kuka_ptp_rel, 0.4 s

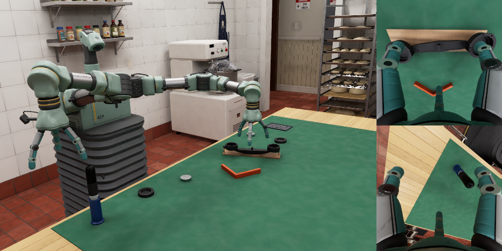R joints 104 -14 76 102 25 131 -49, 416 -421 301, 0 0 -100, 0 100 0, 142, tips 0 -82 147, 71 41 147, -71 41 147. L joints 90 55 -96 60 -119 102 24, 556 513 102, 0 0 -100, 63 78 0, 142, tips 0 81 147, 70 -40 147, -70 -41 147. Torso joints 303. Base. Camera 1329 -884 671, -62 73 -30, 77 63 -5

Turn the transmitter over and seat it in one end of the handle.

L: PTP_REL {A1 2.08, A2 1.93, A3 0.21, A4 15.58, A5 -1.88, A6 2.16, A7 6.58}
L: GRIP(127.2)
L: SET_thumb({thumb_x 0.0, thumb_y -9.2, thumb_z 0.2})
L: SET_index({index_x -6.2, index_y 3.8, index_z 0.3})
L: SET_middle({middle_x 6.5, middle_y 3.6, middle_z 0.3})
